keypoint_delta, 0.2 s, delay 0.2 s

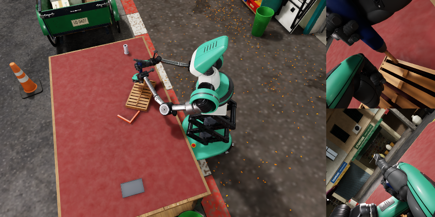R -233 1356 1316, -34 -9 -94, -93 -8 35, 0, tips 67 94 80, 22 45 80, 5 38 76, -12 34 66, -28 42 73. L -230 1517 1310, 0 100 0, 64 0 -77, 0, tips 21 -44 81, 17 -48 125, 7 -43 74, -10 -40 66, -22 -39 59. Base. Camera 1579, -1 83 56, 100 2 0

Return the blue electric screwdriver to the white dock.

R500485500501501499501501499t498502500i500500496m500502495r500502497l500500499 L500500500504499496498499503t500500500i500499500m500500500r500500500l501500500 B500500500
